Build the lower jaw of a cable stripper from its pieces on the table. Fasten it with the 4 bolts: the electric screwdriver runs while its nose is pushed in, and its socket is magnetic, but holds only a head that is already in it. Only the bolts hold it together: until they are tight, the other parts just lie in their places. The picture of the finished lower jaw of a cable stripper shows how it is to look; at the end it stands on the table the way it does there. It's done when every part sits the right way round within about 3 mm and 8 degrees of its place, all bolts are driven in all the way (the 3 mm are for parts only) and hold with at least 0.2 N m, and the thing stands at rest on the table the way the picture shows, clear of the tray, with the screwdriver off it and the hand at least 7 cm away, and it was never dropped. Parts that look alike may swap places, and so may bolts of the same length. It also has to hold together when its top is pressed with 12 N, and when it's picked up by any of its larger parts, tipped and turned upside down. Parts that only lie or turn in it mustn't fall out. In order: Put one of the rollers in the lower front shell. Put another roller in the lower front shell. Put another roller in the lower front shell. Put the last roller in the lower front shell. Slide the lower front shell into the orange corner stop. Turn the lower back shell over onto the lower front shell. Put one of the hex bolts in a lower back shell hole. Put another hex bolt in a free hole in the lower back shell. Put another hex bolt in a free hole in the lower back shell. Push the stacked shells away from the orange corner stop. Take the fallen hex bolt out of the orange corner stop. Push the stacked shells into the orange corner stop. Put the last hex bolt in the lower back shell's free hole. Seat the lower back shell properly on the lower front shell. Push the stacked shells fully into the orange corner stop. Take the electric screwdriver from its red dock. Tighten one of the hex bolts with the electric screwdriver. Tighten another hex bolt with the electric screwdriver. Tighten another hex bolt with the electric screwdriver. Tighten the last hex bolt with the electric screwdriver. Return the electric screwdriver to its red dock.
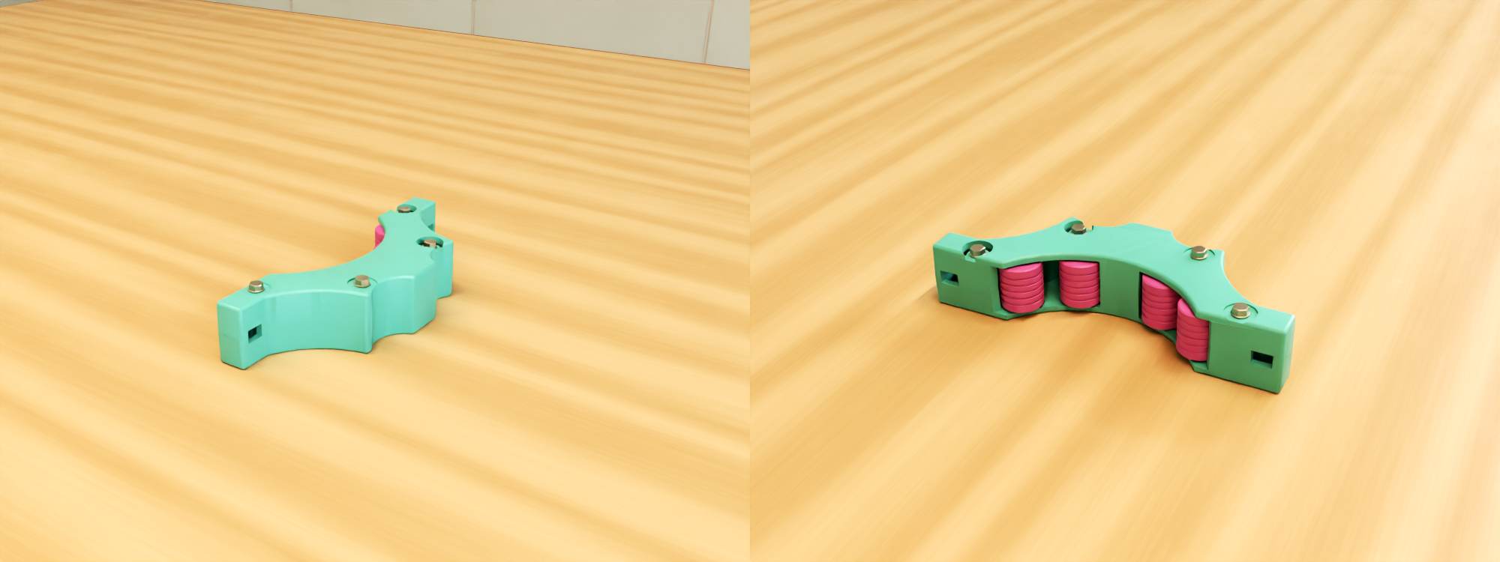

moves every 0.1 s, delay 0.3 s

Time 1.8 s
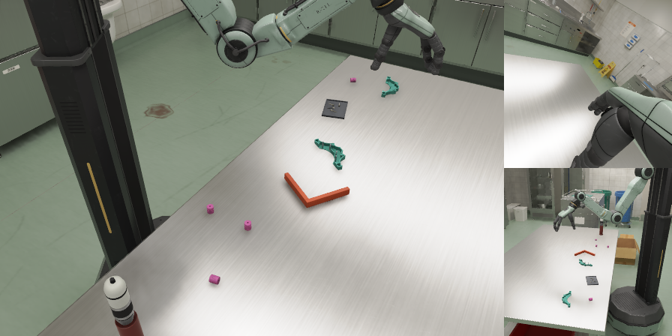C538 R592617504499600500600501500115t519487648i527625649m505626650r484626645e488604506

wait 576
R500500501 B499500503
R500500505500499500500 B497500509
R500500512500498500500 B494500517
R499499517500497500500 B492500524
R499499519500497500500 B490500530
R499499519500497500500 B487500536
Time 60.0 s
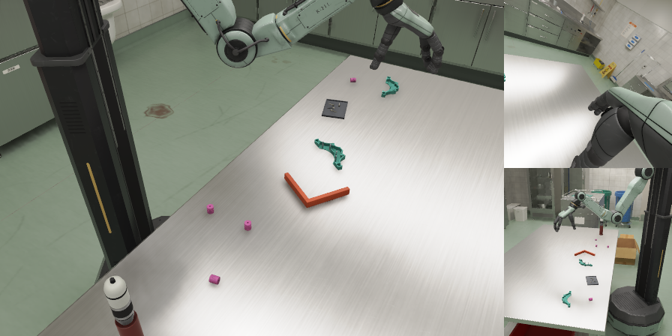C538 R591618509499600500600501503115t519487648i527625649m505626650r484626645e486604509

R499500518500497500500 B485499542
R497500517 B484499548
R496499516500498500500 B482499552
R497500513500498500500 B480499555
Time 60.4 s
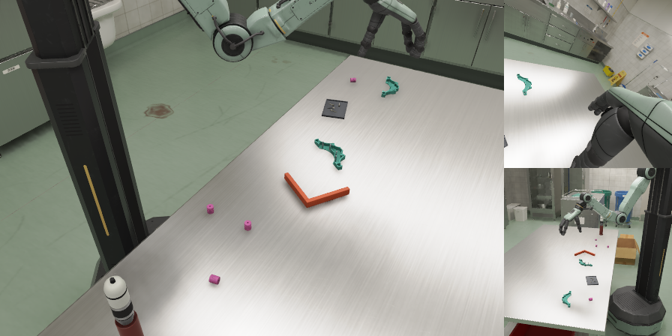C538 R584617534499600500599501517115t519487648i527625649m505626650r484626645e481603519

R497500512500498499500 B479499559
R496499510500498499500 B479499563
R496499509500498500500 B478499565
R496500507 B477498566
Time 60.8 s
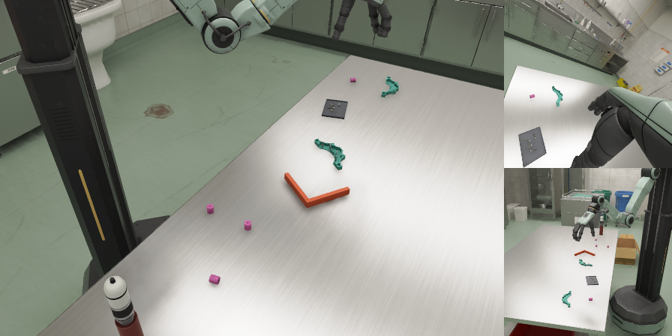C538 R568618568499600500593501536115t519487648i527625649m505626650r484626645e469604532

R497500505500499500500 B476498567
R498500503 B476498566
R500499499 B477498565
R501500497 B478498564
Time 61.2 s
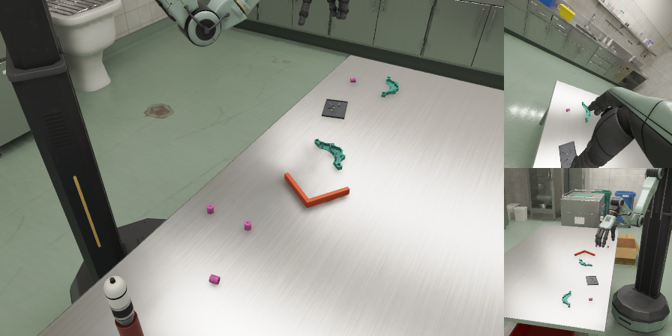C538 R541618601499600499583501556115t519487648i527625649m505626650r484626645e453604543

R503500497 B479499561
R504500496500501500500 B479499558
R505500495 B480499556
R505500495500501500500 B482499552
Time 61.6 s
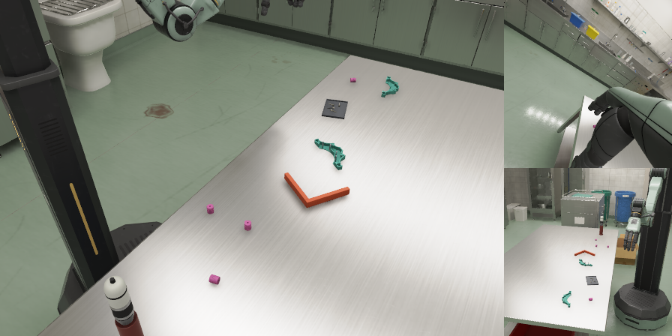C538 R510617623500600499570501572115t519487648i527625649m505626650r484626645e436604549

R507500494500502500500 B484499547
R510500492 B486499542
R513501491500502501500 B488499536
R514500490500503501500 B490499529
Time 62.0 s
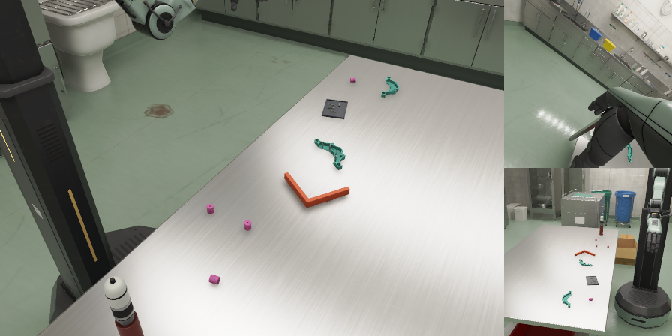C538 R484617635500600499558501581115t519487648i527625649m505626650r484626645e422603551

R514500490501503500500 B492499523
R515500490501503500500 B494499516
R515500490500503500500 B497499509
R516500489499503500500 B500499503
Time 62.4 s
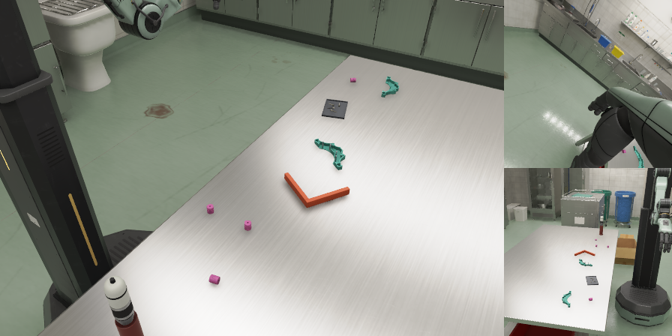C538 R471617638499600499552501585115t519487648i527625649m505626650r484626645e416604550

R515501491500503500500 B506499501
R510501494 B514500500
R505501498 B522500502
R502501502499500500500 B530500503
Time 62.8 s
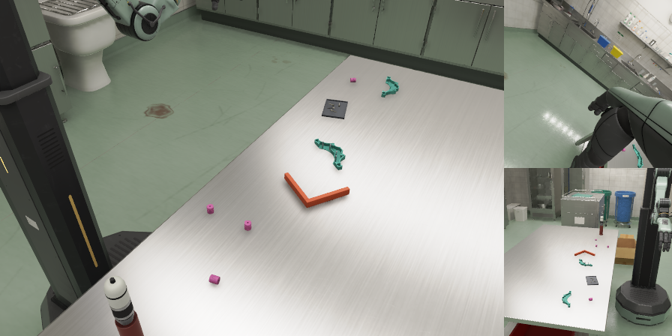C538 R474617635500600499555501584115t519487648i527625649m505626650r484626645e417604549

R500501503 B537500503
B543500503
B549500502
B554500502
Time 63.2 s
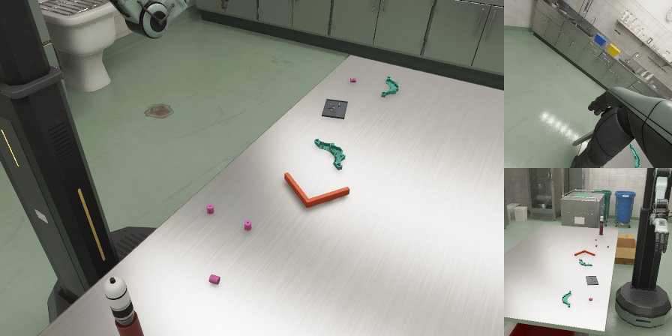C538 R483617642500600500556501583115t519487648i527625649m505626650r484626645e425604559

R501501501 B557500502
B559500502
B561500501
R501500499 B562500501
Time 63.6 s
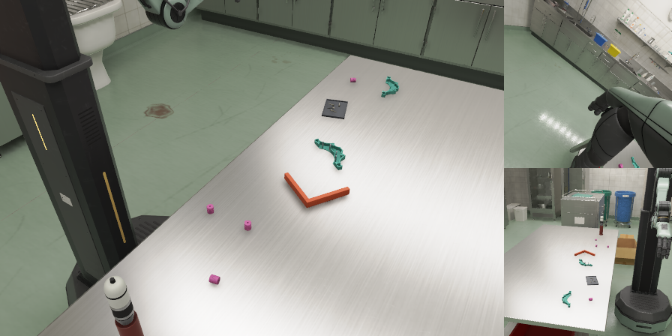C538 R495617661500600499556501583115t519487648i527625649m505626650r484626645e438604578

B561500501
B559500501
B556500501
B552500501
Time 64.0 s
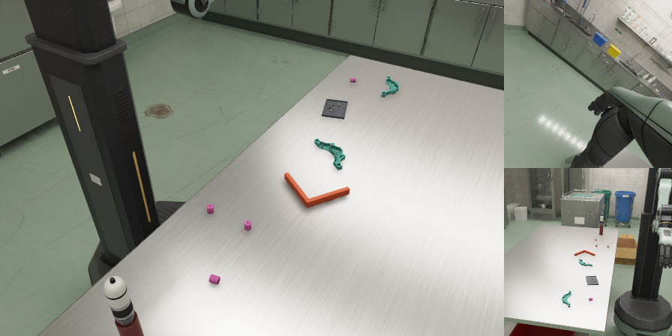C538 R510617684500600499556501583115t519487648i527625649m505626650r484626645e453603601

R500499498 B548501500
B542501500
B535500499
B528500498
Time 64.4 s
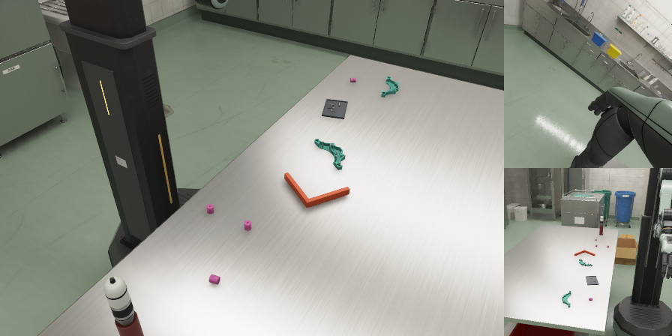C538 R524618704499600499556501583115t519487648i527625649m505626650r484626645e466603620

B521500500
B512500501
B504500499
R500498498500501500500 B501500495
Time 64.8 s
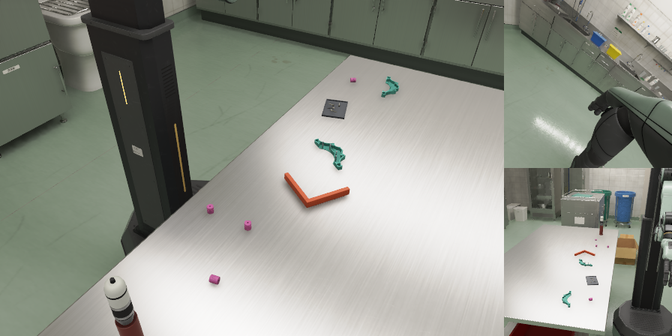C538 R532618716499600499556501583115t519487648i527625649m505626650r484626645e473603631

R504498495 B501500490
R509500493500502500500 B502500485
R511501493500502500500 B503500480
R511501492500502500500 B504500476
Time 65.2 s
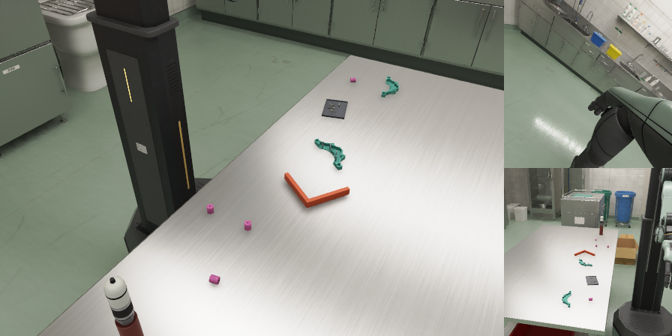C538 R534617717499600499557501582115t519487648i527625649m505626650r484626645e475603632

R510500491500502500500 B504500471
R509499491500502500500 B505500466
R509499490501502500500 B506500462
R510500491500502500500 B506500458
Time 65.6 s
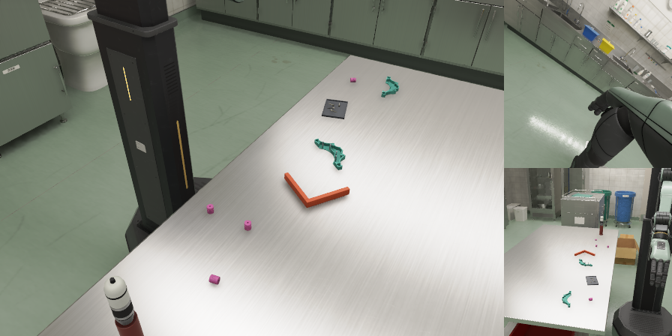C538 R548618707499600499564501577115t519487648i527625649m505626650r484626645e481603628

R509501492500502500500 B507500453
R507500491500502500500 B508500449
R506500490500502500500 B508500446
R506500491500502500500 B508500444
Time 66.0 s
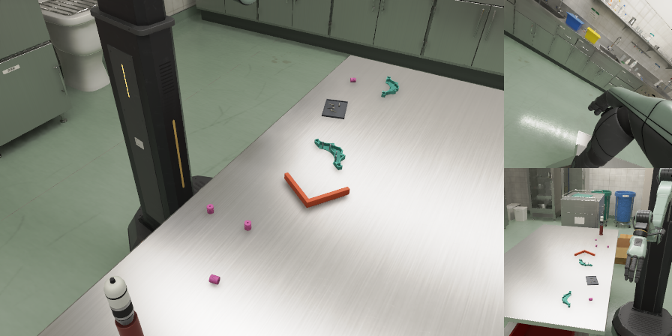C538 R569617689499600499575501566115t519487648i527625649m505626650r484626645e491603621

R505500492 B509500440
R504500492500501500500 B510500437
R504500492500502500500 B510500435
R503500494 B510500433
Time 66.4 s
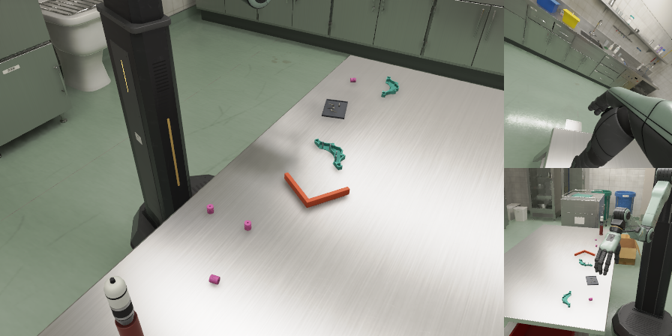C538 R591617663499600500587501550115t519487648i527625649m505626650r484626645e501603611

R502499495 B511500432
R501499495500501500500 B511500431
R500500496 B511500430
R500500497 B511500430
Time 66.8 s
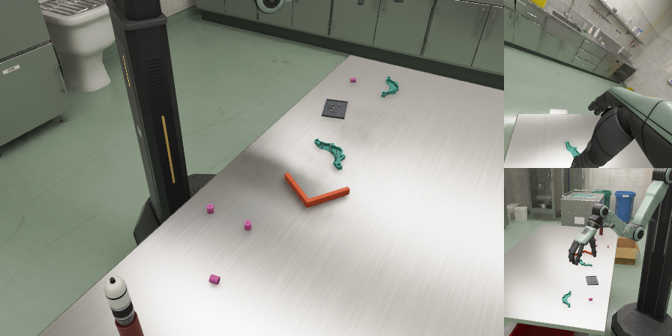C538 R610617628499600500595501530115t519487648i527625649m505626650r484626645e511603598

B511499430
B510499431
R500500501 B510499433
R500500503 B510499434
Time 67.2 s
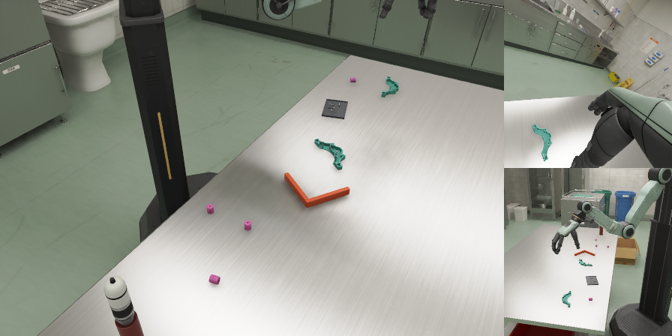C538 R620617590499600500600501508115t519487648i527625649m505626650r484626645e517603583

R500500504 B510499436
R500500504499499500500 B510500438
R501500506 B510500441
R502500507500499500500 B509500443
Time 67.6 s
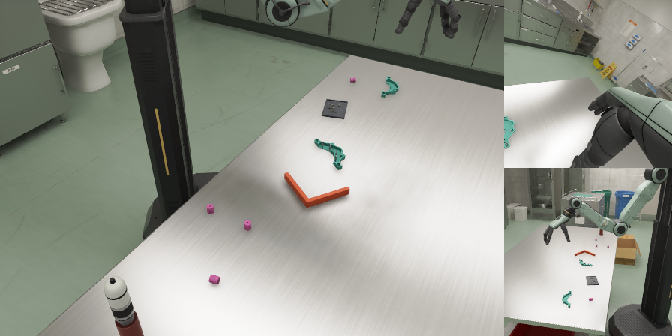C538 R623617554499600501599501487115t519487648i527625649m505626650r484626645e520603568

R502500507 B508500447
R502499508500498499500 B507500451
R502499509 B507500454
R503500510500498500500 B507500458
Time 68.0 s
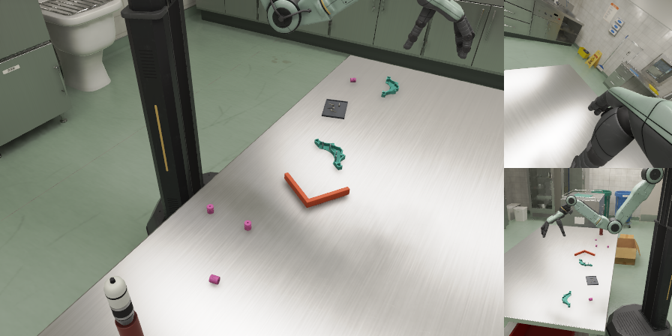C538 R620618525499600500596501471115t519487648i527625649m505626650r484626645e521603557

R505500510 B506500463
R506500511500498500500 B505500468
R505500512500498500500 B504500473
R505500512500498500500 B504500478
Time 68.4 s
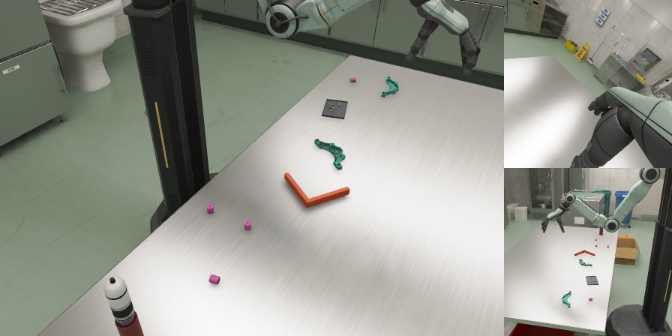C538 R615617506499600500592501461115t519487648i527625649m505626650r484626645e520603548

R506500513500498500500 B503500483
R507500513500498500500 B502500488
R507500512500497500500 B501500493
R506499513500497500500
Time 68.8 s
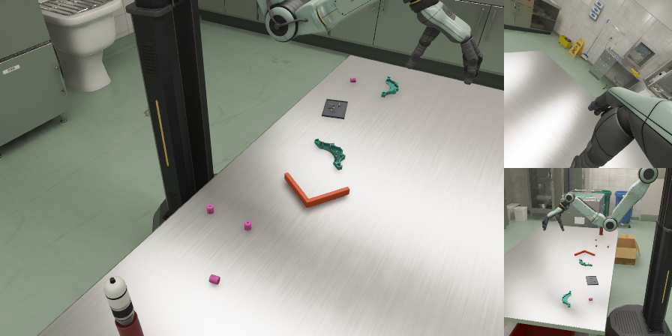C538 R613617497499600500590501456115t519487648i527625649m505626650r484626645e520603545

R506499512500498500500
R504500509
R502500505500499500500
R501500502
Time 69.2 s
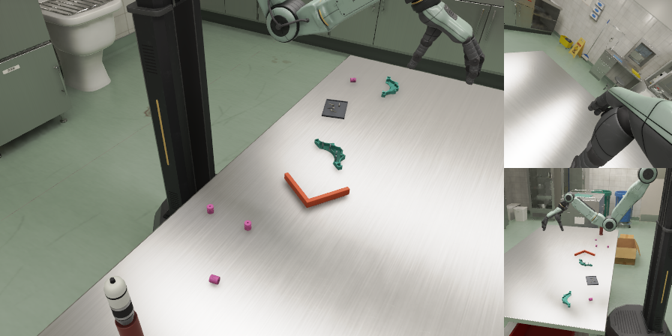C538 R614617500499600500591501458115t519487648i527625649m505626650r484626645e521603546

hold
hold
hold
hold
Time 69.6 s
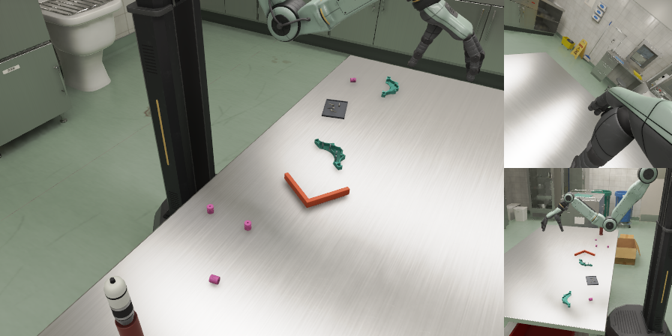C538 R615617502499600500591501459115t519487648i527625649m505626650r484626645e521604546

R500500499
R500500500
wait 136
Ri499500500m500494500r500499500
Ri497500500m500466495r500479501
Ri494500500m501437471r500444487
Ri494500499m502442450r502428452
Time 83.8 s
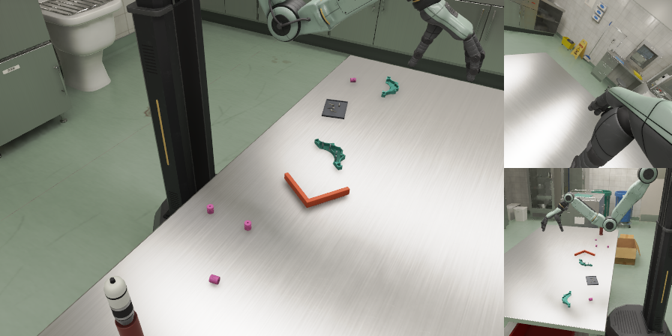C538 R615617502499600500591501459115t519487648i527625649m505625650r484626645e521604546

Rm503468450r503453441
Rr502483457
hold
Rm500499497r500499493
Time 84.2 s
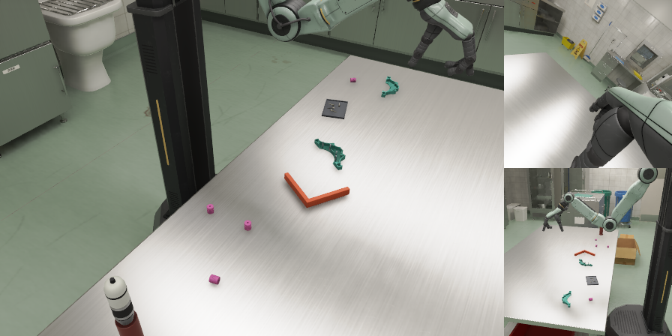C538 R615617502499600500591501459083t519487647i521622649m507557608r485554612e521604546

Rr500501495
hold
hold
R499502503
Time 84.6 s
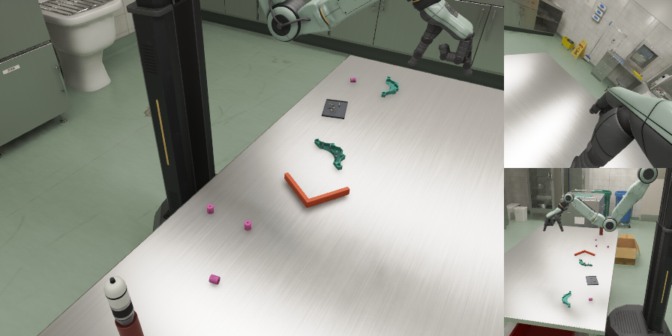C538 R615617502499600500591501459080t520487647i520620650m508552590r486548582e521604546

R499504509i499501500
R497509519500499500500t500503501i499498500
R495514528500498500500t500507501i500494500
R493519537500497500500t500510501i500491500
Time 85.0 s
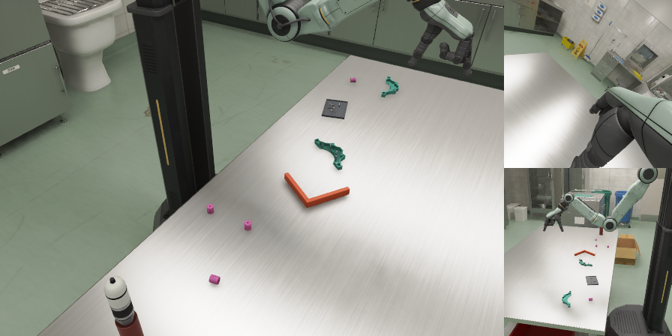C538 R615618503499600500591501459080t520487647i520620650m508552590r486549580e520604547

R492521543500497500500t500510500i500491500
R492522546500497500500t500510500i500491500
R492522545500497500500t500510500i500490500
R492522545500496500500t500510500i500489500
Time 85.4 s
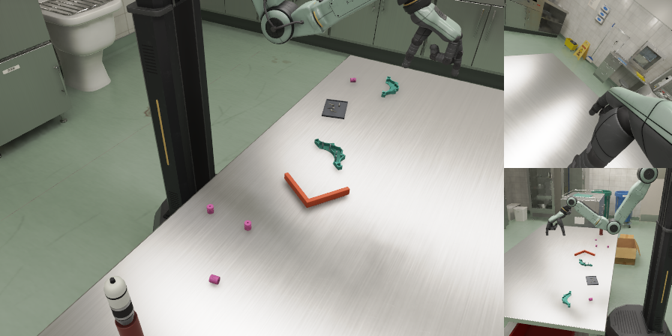C538 R613625517499600500593501462066t520496649i520612650m508552590r486549580e513610556

R492523546500496500500t500511500i500489500
R492523546501497500500t500511500i500490500
R492522545501497500500t500510500i500490500
R492522545501497500500t500510500i500490500
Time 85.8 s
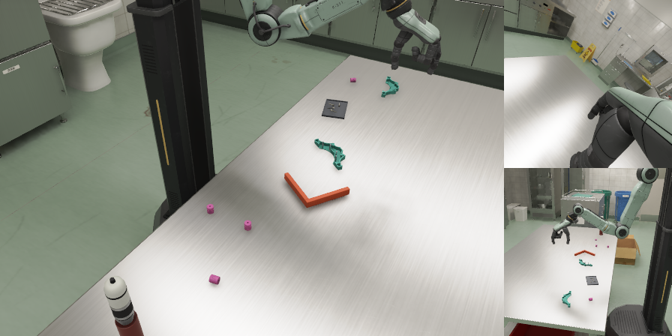C538 R609635537499600499594500467047t520509649i520598650m508552590r486549580e503615565

R492523545501497500500t500510500i500494500
R493523545500497500500t500505500i500498500
R492522545500496500500t500505499i501491498m500500499r500500499
R491522546501496500500t501514497i503480496m500500496r500500496
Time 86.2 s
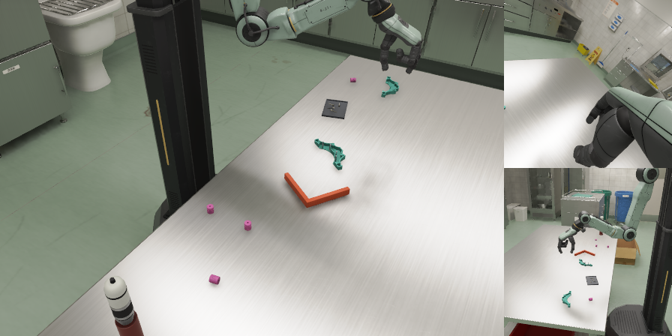C538 R605645557499600500596501471027t520522649i520586650m508552590r486549580e494617571

R492521546501497499500t502524494i504473492
R492522545501497499500t502522494m500500496r500500496
R491523545501497500500t499490503i497517504m500500503r500500504
R491524545501497500500m500500503
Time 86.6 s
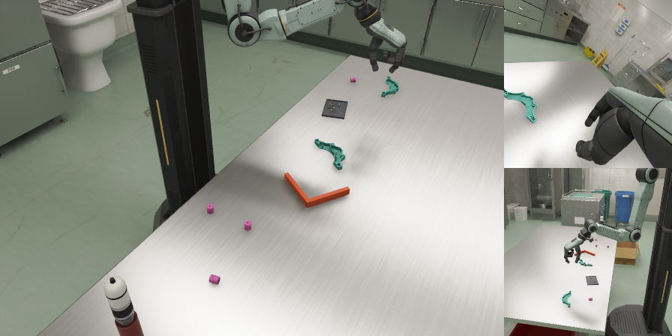C538 R602655578499600499597501476007t520535647i522570647m508552587r486549577e487618574

R491523545501497500500r500500504
R492521545500496500500m500500502
R493520546500496500500
R493521545501497500500
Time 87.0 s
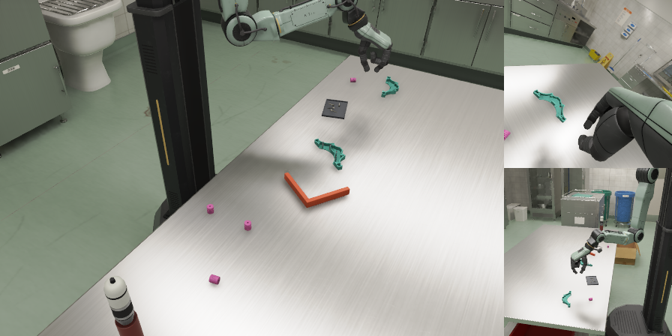C538 R598664595500600499598500479010t520535648i521577649m508552588r486549579e485619576

R493522544501497500500
R494521538501497500500
R495519529
R496516518501499500500
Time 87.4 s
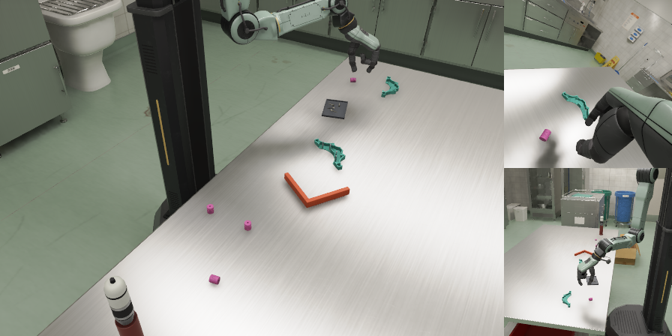C538 R594674618500600499599500485018t520530649i520582650m508552590r486549580e487618580

R499511508
R500506502
hold
hold
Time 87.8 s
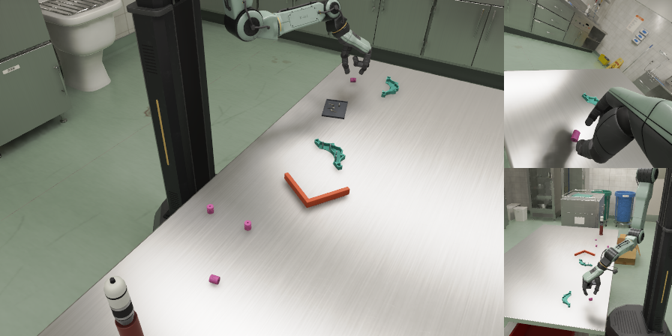C538 R592682629500600499599500487018t520530649i520582650m508552590r486549580e489618583

hold
hold
hold
hold
hold
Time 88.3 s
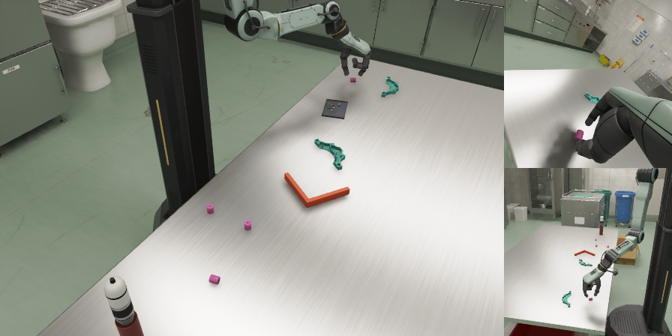C538 R592683629500600500599500487018t520530649i520582650m508552590r486549580e489618583

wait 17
R500501500
R500502500
R501504500501500500500
R501507500
R501510500
R500510500
R500509500
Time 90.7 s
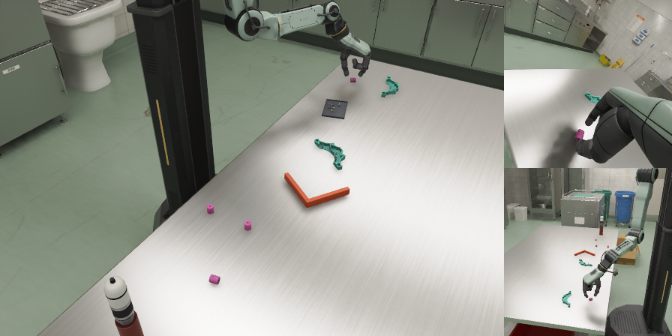C538 R592685629500600500599500487018t520530649i520582650m508552590r486549580e489618583

R500506500
R500504500
hold
hold
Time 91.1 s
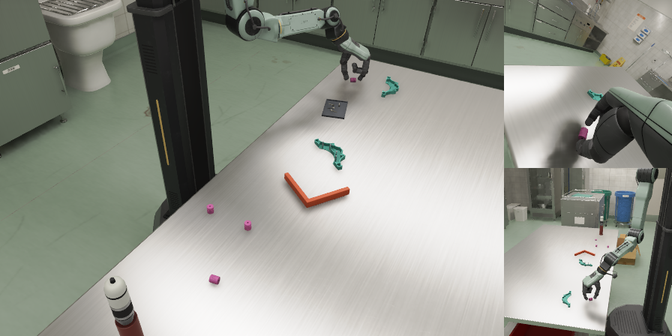C538 R593689629500600501599500487018t520530649i520582650m508552590r486549580e490618583

Rt500503500i500499500
Rt500502500
Rt500505499i500496499m500500499r500500499
Rt500508498i501492498m500500496r500500496
Rt500510498i501491498
Rm500500496r500500496
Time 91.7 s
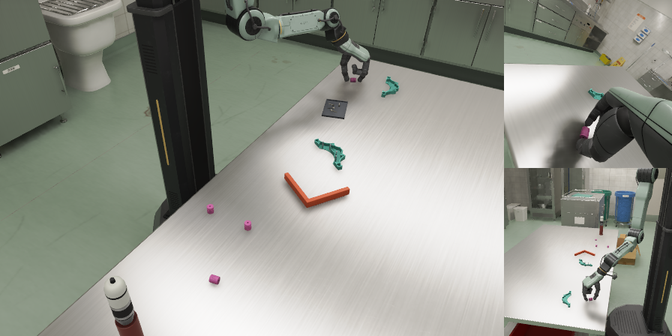C538 R593690629500600501599500487014t520532649i520581650m508552590r486549580e490618583

Rm500500496r500500497
Rt501505499i501495499m500500496r500500497
Rm500500496r500501497
Ri501495499m500500496r500501497
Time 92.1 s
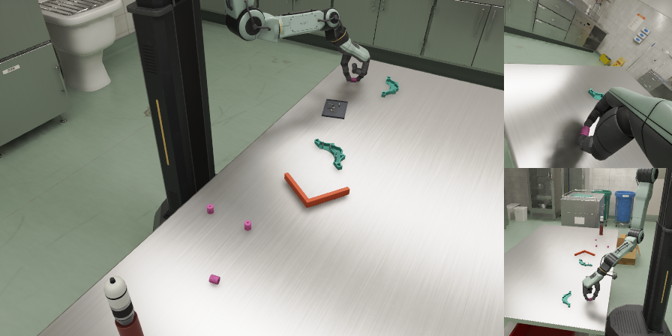C538 R593690629500600501599500487005t520539648i521575648m508552584r486549575e490618583

Rt500506498m500500496r500501497
Ri500495499r500501497
Ri500494499m500501498r500501497
R500500500500500501500t501505499r500501498
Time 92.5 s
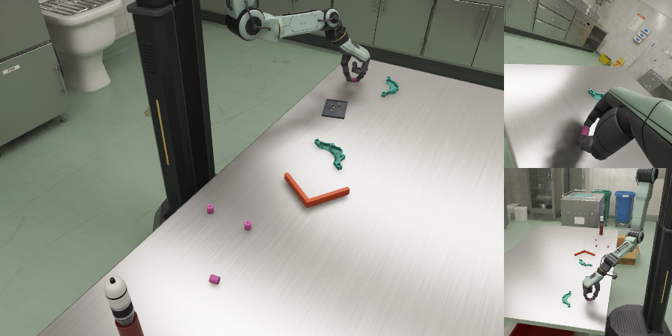C538 R593690629500600501599500487004t520539647i522574649m508552579r486550571e490618583

Rm500502499r500501499
Rt501506499i501493498m500501499
Rt501507499
hold
